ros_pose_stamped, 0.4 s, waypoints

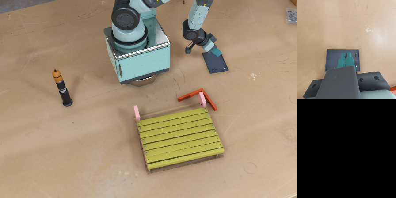R 91 377 81, 11 63 -76, 99 -1 13, 6. Camera 1105 -281 1219, -60 17 -78, 33 94 -5
pose: {position: {x: 0.0913, y: 0.3768, z: 0.0805}, orientation: {x: -0.652, y: -0.676, z: -0.284, w: 0.192}}
gripper: {position: 0.0062}

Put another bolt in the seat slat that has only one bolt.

pose: {position: {x: 0.2323, y: 0.3723, z: 0.0962}, orientation: {x: -0.699, y: -0.687, z: -0.198, w: -0.012}}
gripper: {position: 0.0051}
